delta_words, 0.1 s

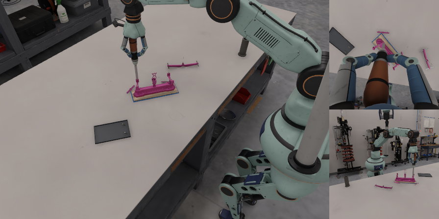R -130 613 921, -3 100 -2, 81 4 58, 21, tips 0 -26 145, 14 6 143, -14 7 143. Base. Camera 836, 0 73 69, 100 1 0

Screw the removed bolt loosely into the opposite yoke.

R right 1 up 1 near 2 cw 16 tipleft 1 close 15t500530483i478481481m521482482
